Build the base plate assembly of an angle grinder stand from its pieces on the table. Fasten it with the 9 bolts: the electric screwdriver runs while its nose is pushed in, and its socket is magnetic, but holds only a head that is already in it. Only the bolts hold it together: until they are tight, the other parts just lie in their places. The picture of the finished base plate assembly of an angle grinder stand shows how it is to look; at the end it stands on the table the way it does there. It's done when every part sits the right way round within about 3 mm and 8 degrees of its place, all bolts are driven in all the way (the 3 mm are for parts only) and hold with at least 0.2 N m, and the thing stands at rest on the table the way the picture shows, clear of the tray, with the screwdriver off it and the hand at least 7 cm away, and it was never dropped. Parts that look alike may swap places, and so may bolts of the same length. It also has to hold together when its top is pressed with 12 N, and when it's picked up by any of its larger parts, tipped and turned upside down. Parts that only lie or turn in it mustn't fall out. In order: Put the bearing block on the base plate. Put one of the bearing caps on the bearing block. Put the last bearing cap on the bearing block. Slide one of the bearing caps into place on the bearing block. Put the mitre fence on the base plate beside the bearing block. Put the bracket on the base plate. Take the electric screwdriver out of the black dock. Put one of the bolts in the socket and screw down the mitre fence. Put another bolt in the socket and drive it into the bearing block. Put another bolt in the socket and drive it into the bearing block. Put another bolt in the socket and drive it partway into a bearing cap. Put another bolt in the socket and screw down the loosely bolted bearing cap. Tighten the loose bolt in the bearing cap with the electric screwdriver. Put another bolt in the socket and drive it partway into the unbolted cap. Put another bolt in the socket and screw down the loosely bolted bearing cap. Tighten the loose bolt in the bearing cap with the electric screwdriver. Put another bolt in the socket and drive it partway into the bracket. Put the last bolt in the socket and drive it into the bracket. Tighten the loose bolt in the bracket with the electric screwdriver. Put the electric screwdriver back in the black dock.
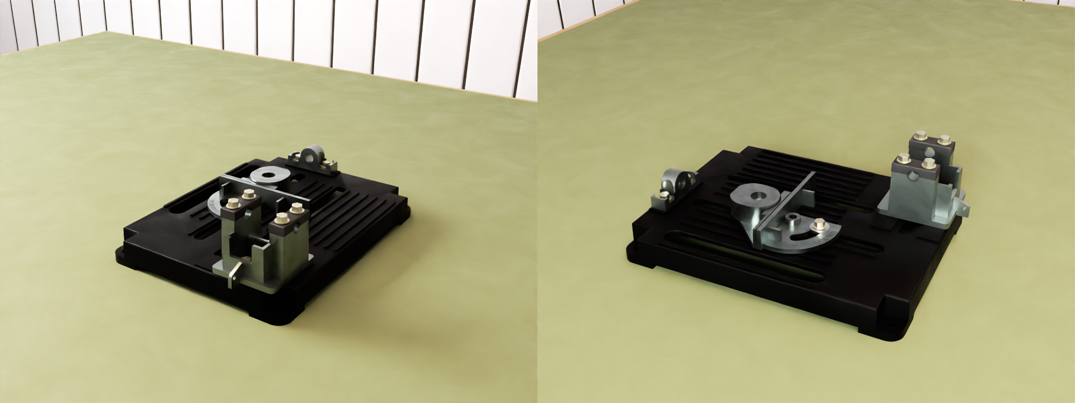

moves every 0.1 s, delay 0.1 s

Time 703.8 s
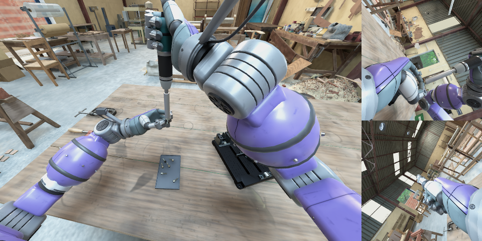C542 R477501321403482519520493598000t564596579i522535562m505532559r489530556e568567280 L492557316577470443439494421000t518460606i519446607m507455563r490457557e405587259 E510542

hold
hold
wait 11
Li501503498
hold
hold
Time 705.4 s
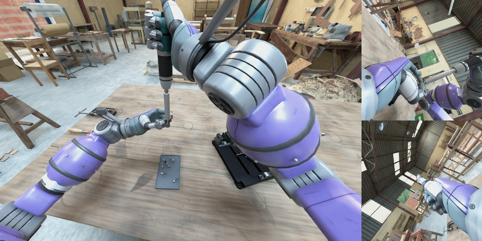C542 R477501321403482519520493598000t564596579i522535562m505532559r489530556e568567280 L492557316577470443439494421000t518460606i519446607m507455563r490457557e405587259 E510542

hold
hold
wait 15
L500501500
L500503500
L500503500
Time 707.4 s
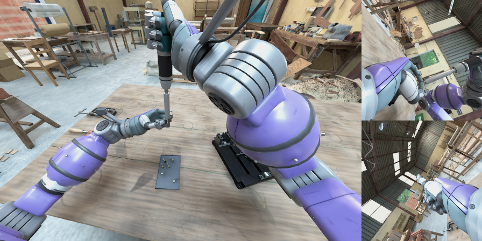C542 R477501321403482519520493598000t564596579i522535562m505532559r489530556e568567280 L492557316577470443439494421000t519460606i519446607m507455563r490457557e405587259 E510542

hold
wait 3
Lt500495497
hold
hold
hold
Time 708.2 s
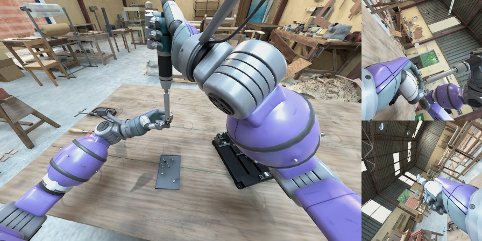C542 R477501321404482519520493598000t564596579i522535562m505532559r489530556e568567280 L492558316577470443439494421000t518460606i519446607m507455563r490457557e405587259 E510542

hold
hold
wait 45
L500500500498503497500
L500499500495507494500
L501498500496506494500
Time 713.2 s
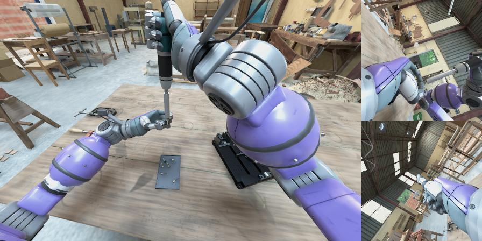C542 R477501321404482519520493598000t564596579i522535562m505532559r489530556e568567280 L492558315574467442436494423000t518460606i519446607m507455563r490457557e406587259 E510542

L501498500498502497500
L500499500499499499500
L500499500500498500500
L500499500500498500500
L501499500500498500500
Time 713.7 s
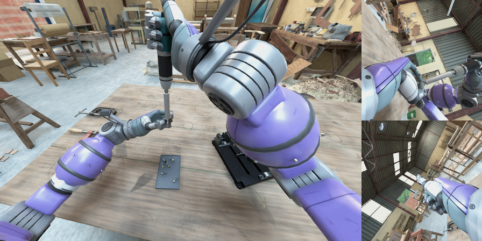C542 R477501321404482519520493598000t564596579i522535562m505532559r489530556e568567280 L492557316571462441435494424000t518460606i519446607m507455563r490457557e408589260 E510542

L501499500500498500500
L500499500500498500500
L499500500500498500500
L499501500500498500500
hold
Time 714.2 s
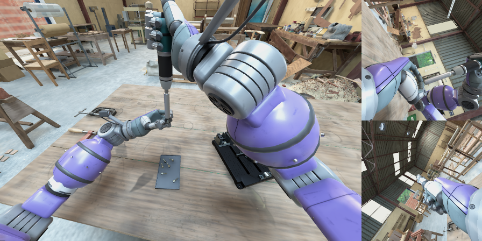C542 R477501321404482519520493598000t564596579i522535562m505532559r489530556e568567280 L492557316573462444438494422000t518460606i519446607m507455563r490457557e408589259 E510542

L500500500
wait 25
Lt501497498i500502499
Lt500499500i500501500
Lt500501500i500499500
Lt500502500i500498500
Lt500503500i500497500
Lt500504500i500496500m500500502r500501501
Lt499505500i499495500m500501505r500502505
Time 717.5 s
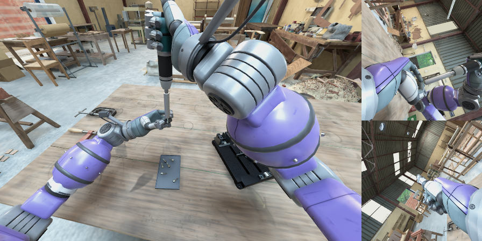C542 R477501321404482519520493598000t564596579i522535562m505532559r489530556e568567280 L492557316574462444438494422000t518462606i519444608m507455563r490457557e408589258 E510542

Li499496500m500500506r500501505
Lt500503500m499500506r500501506
Lm499501505r500501505
Lt500501500m500501504
Lm500500502
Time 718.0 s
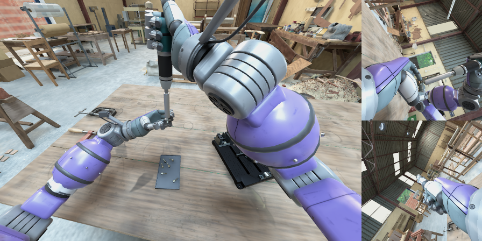C542 R477501321404482519520493598000t564596579i522535562m505532559r489530556e568567280 L492557316574462444438494422005t518467606i518439608m506456572r490459564e408589258 E510542

Lm500500501r500500501
Lm500500501
hold
hold
hold
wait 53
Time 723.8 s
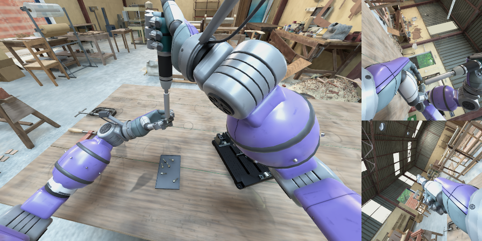C542 R477501321404482519520493598000t564596579i522535562m505532559r489530556e568567280 L492557316574462444438494422005t518468606i518439608m506457574r490460566e408589258 E510542

hold
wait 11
R506500496
R513500491
R519504496500502499500
R521509505500504499500
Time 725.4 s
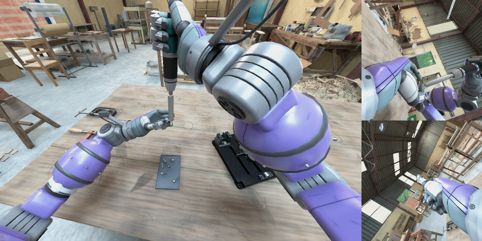C542 R481501319404482519521493598000t564596579i522535562m505532559r489530556e570568278 L492557316574462444438494422005t518468606i518439608m506457574r490460566e408589258 E510542

R523518517500506500500 L500500501502500503500
R526525527500508500500e516517480 L499499501504500506500
R528528532500510499500 L499498501506500508500
R529527534500510499500e511514481 L499498501507500509500
R529526534500510500500e509513483 L499498502507500509500
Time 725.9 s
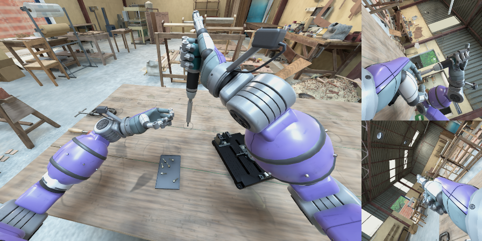C542 R495513331407483533534493594000t564596579i522535562m505532559r489530556e578575269 L492557316577472442439494421005t518468606i518439608m506457574r490460566e405587260 E510542

R530526535500511500500 L499498502507500509500
R531526535500511500500e503511487 L499498502507500509500
R531525534500511499500 L498497501507500510500
R532525533500511499500 L499497501507500510500
R532524532500511500500 L500498501507500509500
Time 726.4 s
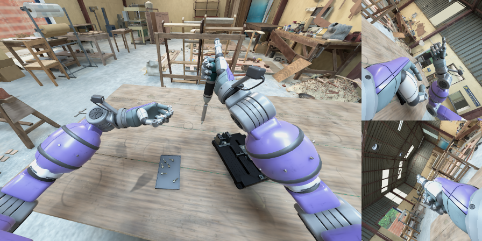C542 R512528347415483550551492585000t564596579i522535561m505532559r489530556e581582258 L491558313580494440440494420005t518468606i518439608m506457574r490460566e400580261 E510542

R534524532500512499500e493509495 L499498501507500509500
R534523530499513499500 L499498502507500509500
R537522524500514499500e490510494 L500498501507500510500
R539522517500515498500 L500497501507500510500
R536519502500513498500 L500497501507500510500
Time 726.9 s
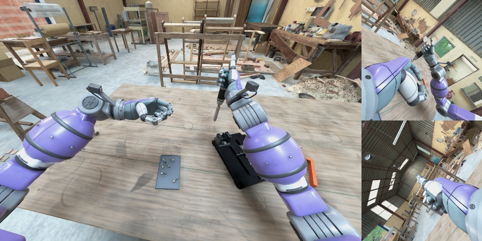C542 R532541362428483568569491571000t564596579i522535561m505532559r489530556e577587254 L491557314579516440441494420005t518468606i518439608m506457574r490460566e397573265 E510542

R528514485500510498500 L500498501507500509500
R517512481500507498500 L500498501507500509500
R507513488e500509485 L500497501507500509500
R500514496t499500500 L499498501507500509500
R499514499 L499498501507500509500
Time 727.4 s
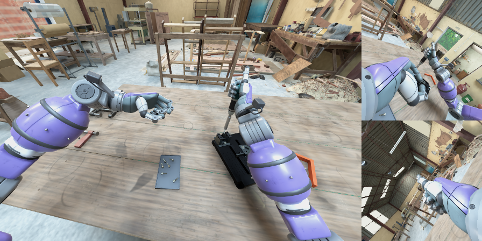C542 R543549358437485576578489562000t564596579i522535561m505532559r489529556e575595245 L491557315574536444442494419005t518468606i518439608m506457574r490460566e395567270 E510542

R499509499t497501500 L500497501507500509500
Rt495502499 L501497501507500510500
Rt494503499 L500497501507500510500
Rt495502499 L500498501507500509500
R500500500499500499500t496502499 L500498500507500509500
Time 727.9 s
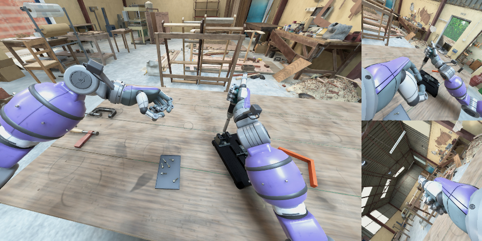C542 R542552361437485576578489562000t558598579i522535561m505532559r489529556e573596246 L491556320566556450442495418005t518468606i518439608m506457574r490460566e394560277 E510542

L500498500507500509500
L500498501507500510500
L501498501507500509500
Rt499500500 L501498500506500508500
L501499500505500507500
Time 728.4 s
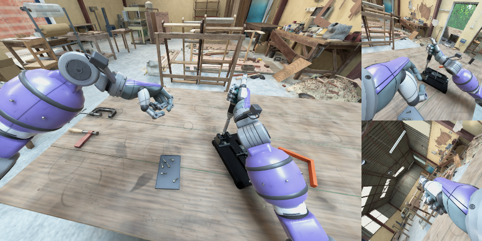C542 R542552361437485576578489562000t556600578i522535561m505532559r489529556e573595246 L490555320555572458443496418005t518468606i518439608m506457574r490460566e395555281 E510542

L500499500503500505500
hold
hold
hold
hold
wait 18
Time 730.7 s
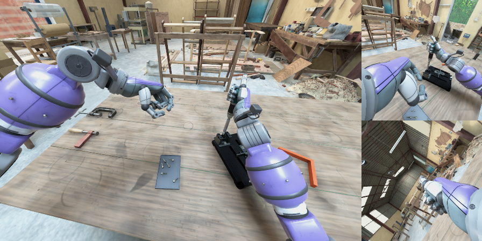C542 R542552361437485576578489562000t555600578i522535561m505532559r489529556e573595246 L490555320551577461444495418005t518468606i518439608m506457574r490460566e396554283 E510542

hold
hold
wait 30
R499500501
R499501502
R499503503
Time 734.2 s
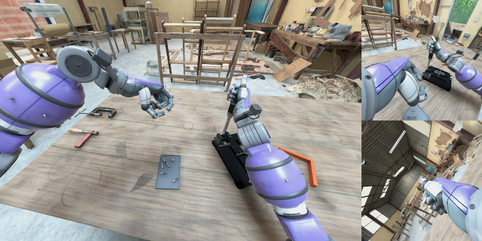C542 R542552361437486576578489562000t555600578i522535561m505532559r489529556e573595246 L490555320551577461444495418005t518468606i518439608m506457574r490460566e396554283 E510542

R500506502
R500509501
R500510500
R499510500
R499510500
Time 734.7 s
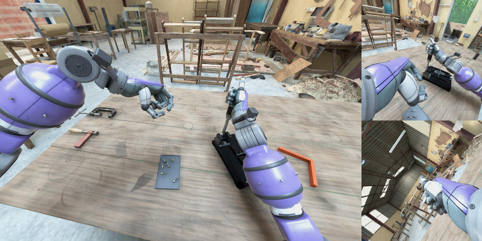C542 R542556362437486576578489562000t555600578i522535561m505532559r489529556e571597245 L490555320551577461444495418005t518468606i518439608m506457574r490460566e396554283 E510542

R500507500
hold
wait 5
R500500500
hold
hold
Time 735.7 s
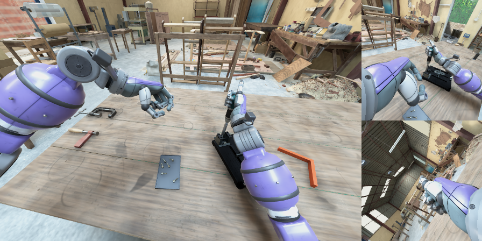C542 R542559362437486576578489562000t555600578i522535561m505532559r489529556e569598244 L490555320551577461444495418005t518468606i518439608m506457574r490460566e396554283 E510542

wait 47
R500500500
R501501500
R501503500
R500503500
R499503500
R499502500
